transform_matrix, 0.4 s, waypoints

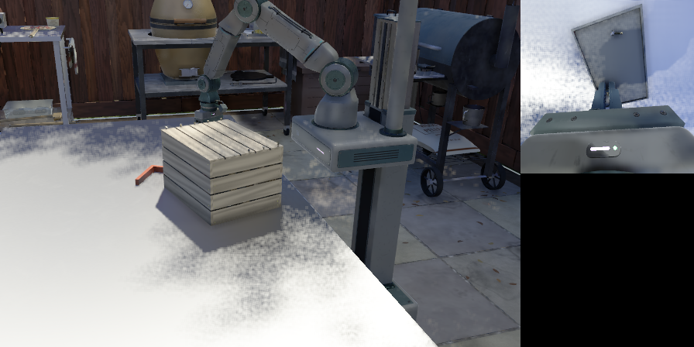R 422 -363 15, 1 0 -100, 87 50 1, 6. Base. Camera 855 1555 662, -30 -88 -37, -95 31 2
matrix: -0.495 0.869 0.008 0.422 0.869 0.495 -0.001 -0.363 -0.004 0.007 -1.000 0.015; gripper: 0.006
base: 0.000 0.000 0.000

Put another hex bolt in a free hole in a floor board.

matrix: -0.533 0.846 -0.016 0.422 0.846 0.533 0.004 -0.354 0.012 -0.012 -1.000 0.038; gripper: 0.000
